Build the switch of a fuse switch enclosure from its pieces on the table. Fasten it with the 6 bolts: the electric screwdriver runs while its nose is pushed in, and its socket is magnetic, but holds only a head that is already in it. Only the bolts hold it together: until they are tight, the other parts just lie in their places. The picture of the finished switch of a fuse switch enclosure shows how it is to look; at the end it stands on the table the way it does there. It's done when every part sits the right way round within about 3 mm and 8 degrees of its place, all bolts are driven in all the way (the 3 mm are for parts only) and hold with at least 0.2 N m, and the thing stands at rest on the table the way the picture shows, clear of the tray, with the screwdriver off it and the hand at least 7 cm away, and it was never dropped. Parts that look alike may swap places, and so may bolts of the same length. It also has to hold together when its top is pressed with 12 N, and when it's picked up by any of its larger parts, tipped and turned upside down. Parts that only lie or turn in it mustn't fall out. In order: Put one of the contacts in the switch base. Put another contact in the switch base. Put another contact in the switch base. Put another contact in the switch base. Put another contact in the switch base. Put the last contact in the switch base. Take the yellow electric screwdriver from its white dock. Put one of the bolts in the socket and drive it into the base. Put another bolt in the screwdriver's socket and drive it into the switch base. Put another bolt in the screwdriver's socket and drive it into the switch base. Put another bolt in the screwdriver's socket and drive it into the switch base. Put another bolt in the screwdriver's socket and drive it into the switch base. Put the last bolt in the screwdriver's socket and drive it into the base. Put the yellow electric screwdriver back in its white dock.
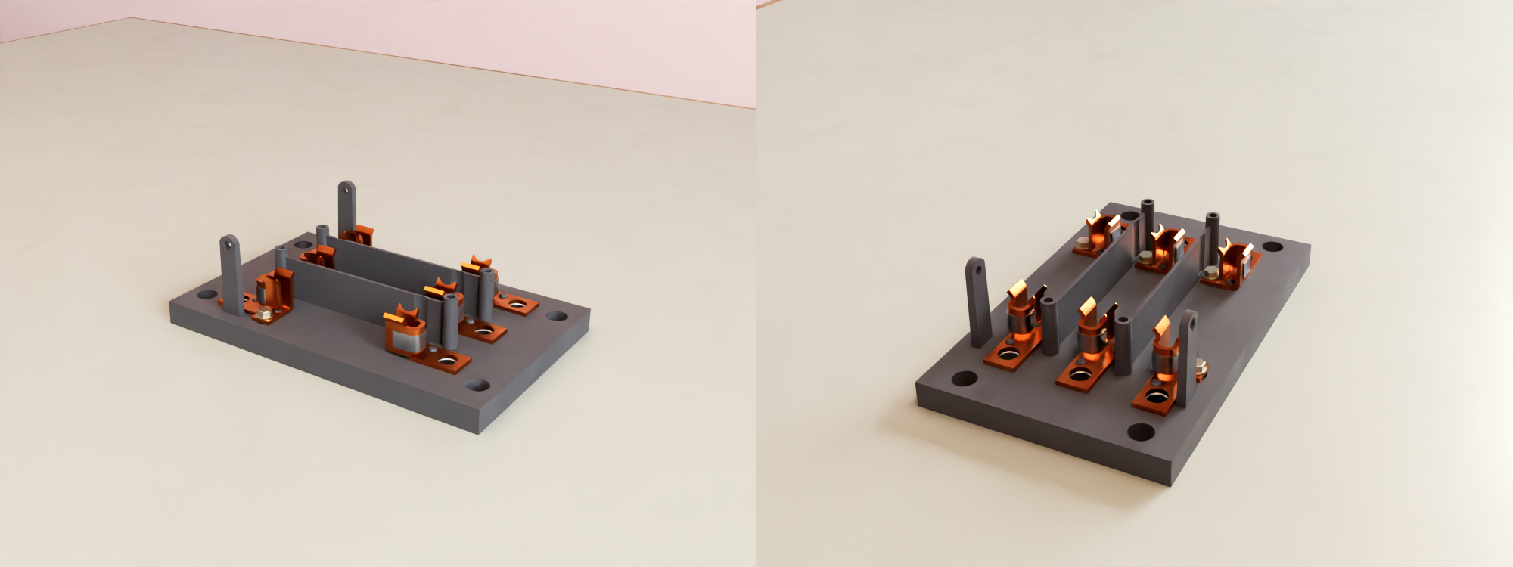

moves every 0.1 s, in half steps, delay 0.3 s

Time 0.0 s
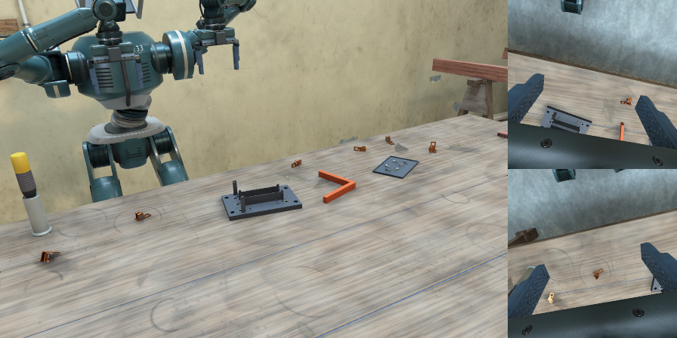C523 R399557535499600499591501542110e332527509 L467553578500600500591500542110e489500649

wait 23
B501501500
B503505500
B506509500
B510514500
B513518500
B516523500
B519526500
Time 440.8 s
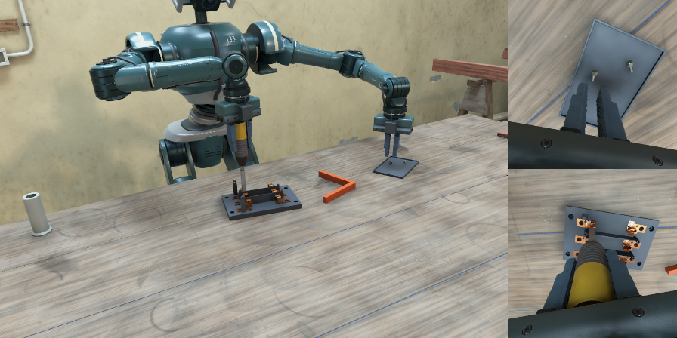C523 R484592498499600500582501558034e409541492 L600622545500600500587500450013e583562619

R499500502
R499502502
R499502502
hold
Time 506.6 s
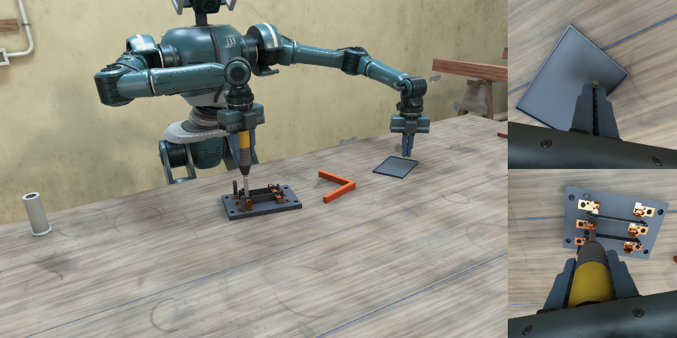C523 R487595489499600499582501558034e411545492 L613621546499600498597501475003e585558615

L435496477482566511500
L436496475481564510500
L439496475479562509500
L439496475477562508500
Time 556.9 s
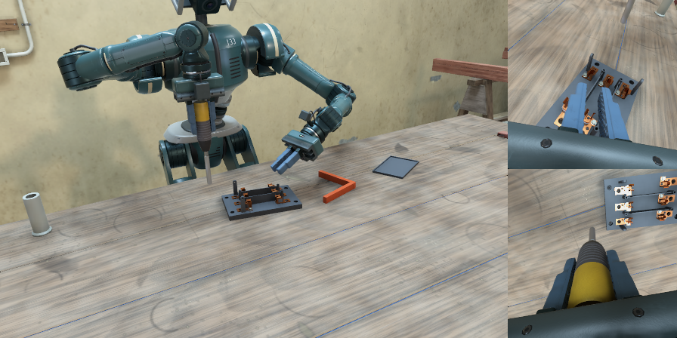C523 R461572478500600499595500532034e388535494 L508606496427546450443499582020e570585595

R396484494500532500500 L509484508500500500533
R395486496500532500500
R392490496502532501500
R392488496501532503500
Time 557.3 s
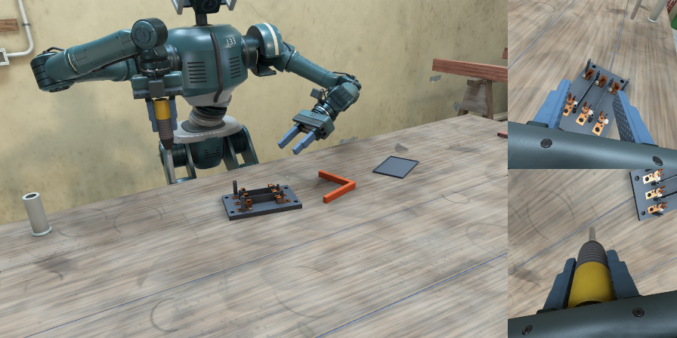C523 R436569476500600500600500507034e365535503 L516593502427546450444500583061e575578600

R392488496499530502500
R390490495500530500500
R391494494500532500500
R391498494500532500500
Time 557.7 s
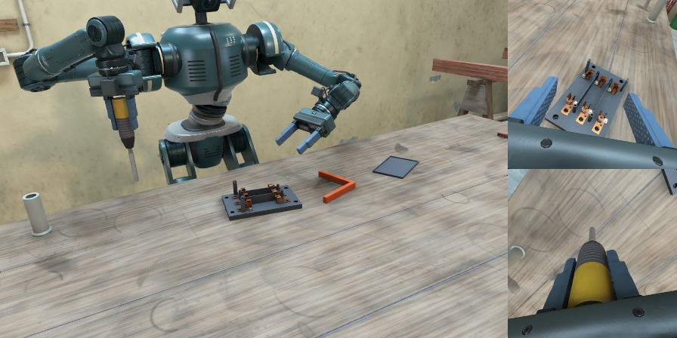C523 R415567475500600500599501486034e353537511 L516594502427546450444499583080e575579600

R391502494500530500500
R390502495501532503500
R392498496501532503500
R397494495500530500500e479514537
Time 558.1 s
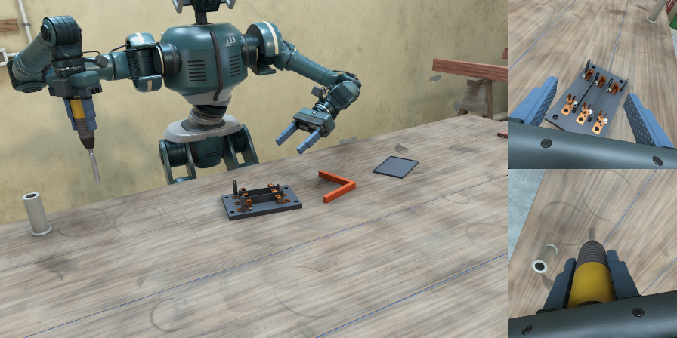C523 R392566474500600500593500463034e341539524 L516594502426546450444499583080e575579600

R398496493500530500500
R410498493499528502500
R432496494499520502500 L500498500
R455496498500514500500
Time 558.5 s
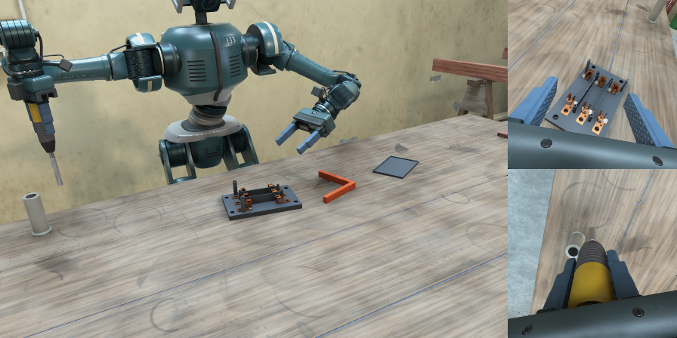C523 R368566473500600501582500443034e335542534 L516594502426546450444499583080e575579600

R480496498
R496498500
hold
hold
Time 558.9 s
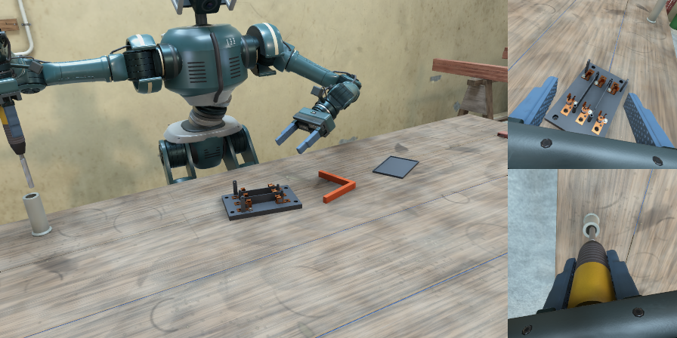C523 R352566471500600501571501430034e333543538 L516594502427546450444499583080e575579600

hold
hold
hold
hold
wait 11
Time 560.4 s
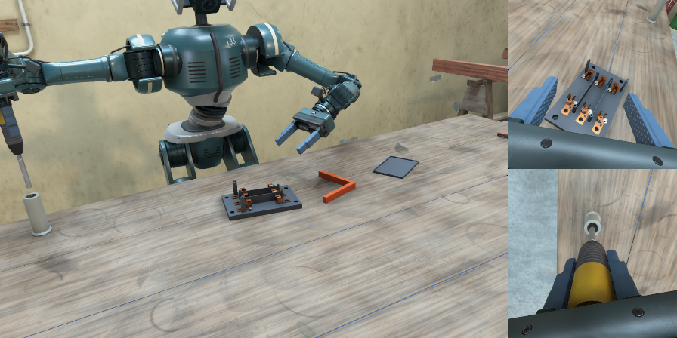C523 R352566471500600501571501430034e333543538 L516594502427546450444499583080e575579600

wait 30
R498506499
R497520496
R496536495
R497546498
R498554499
R498560499
R501564498
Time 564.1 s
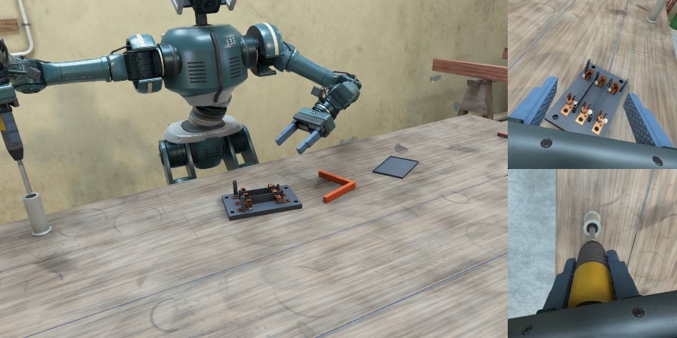C523 R351570471500600501571501430034e333543539 L516594502427546450444499583080e575579600

R503566499e497508510
R503562499
R500548500
R499532502
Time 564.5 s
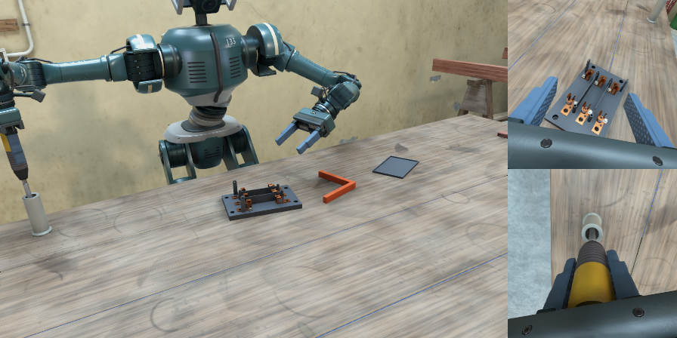C523 R351584470500600501571501430034e332543542 L516594502427546450444499583080e575579600

R499520502
R500520500
hold
hold
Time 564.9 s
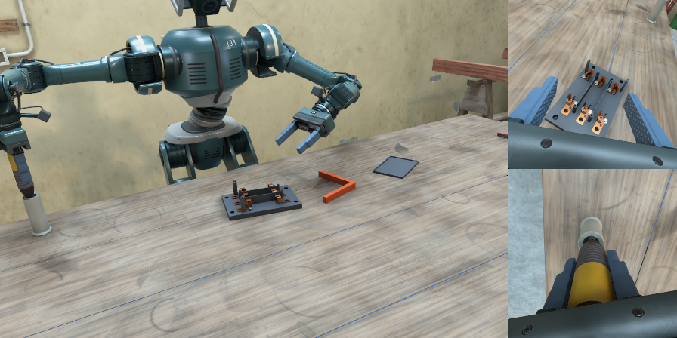C523 R351594470500600500571500430034e331544544 L516593502427546450444500583080e575580600

hold
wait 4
R500522500503500499519
hold
hold
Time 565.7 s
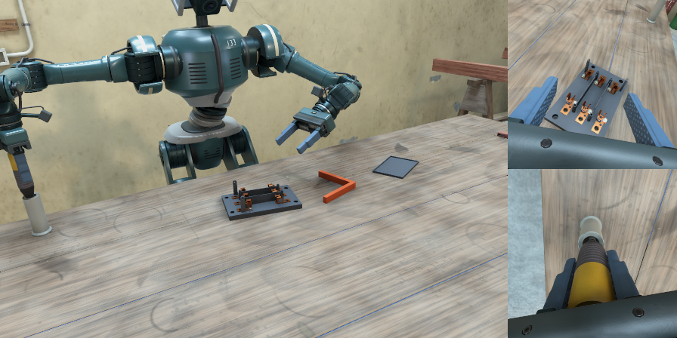C523 R351594470499600499571500429034e331544544 L516594502426546450444500583080e575580600

R500500500500500500500
hold
hold
R500498500
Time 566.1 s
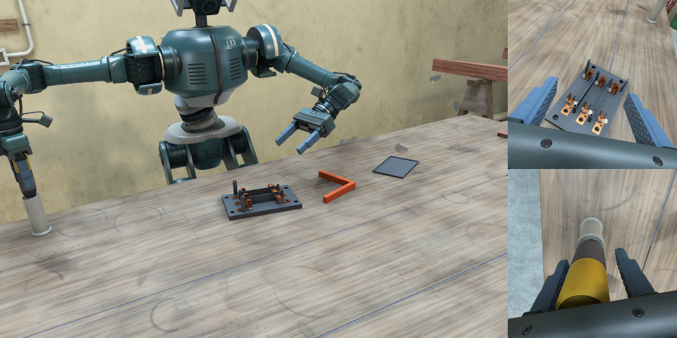C523 R351597470500600501571501430053e331544544 L516594502427546450444499583080e575580600

R499482502
R499460502
R499436502
R502420501
R505414503
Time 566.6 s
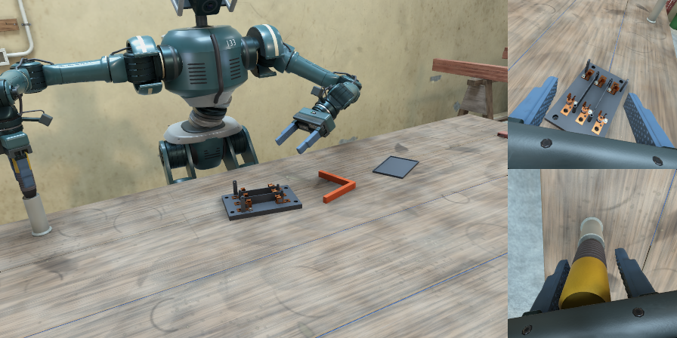C523 R351595470499600501571501430053e331544544 L516594502427546450444499583080e575580600

R511420504
R536446513
R568474522
R570492526
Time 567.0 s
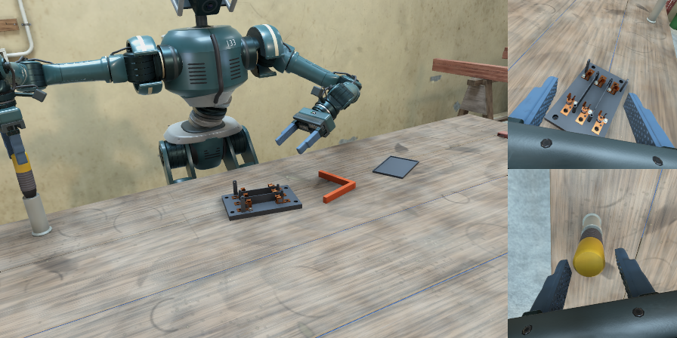C523 R351579471500600500571501430053e332544542 L516594502427546450444499583080e575580600

R556498523
R532500513
R511500504
hold
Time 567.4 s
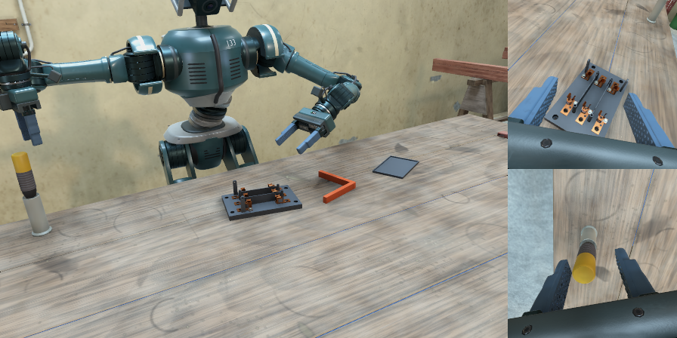C523 R364572475499600500571501430053e333543539 L516594502426546450444499583080e575580600

hold
hold
hold
hold
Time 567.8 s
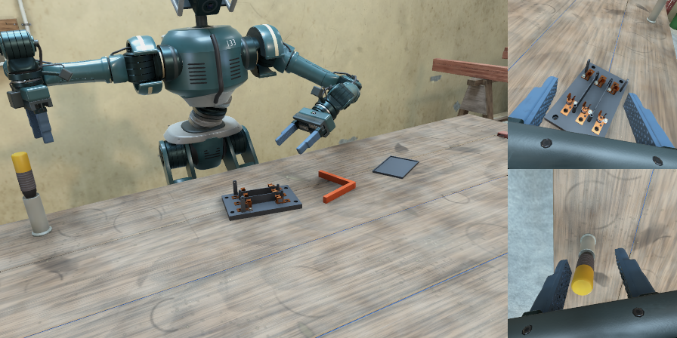C523 R367571477499600500571501429053e333543539 L516594502427546450444499583080e575580600

hold
hold
hold
hold
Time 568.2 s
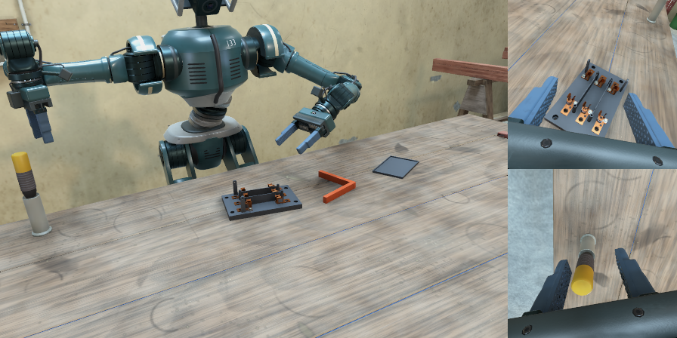C523 R367571477499600501571501430053e333543539 L516594502427546450444499583080e575580600

hold
hold
hold
hold
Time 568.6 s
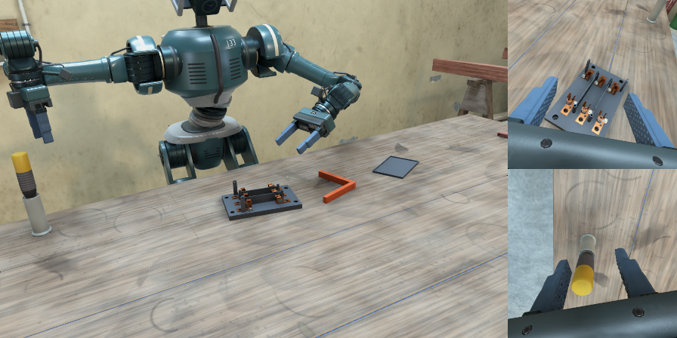C523 R367571477499600501571501430053e333543539 L516594502427546450444499583080e575580600

done
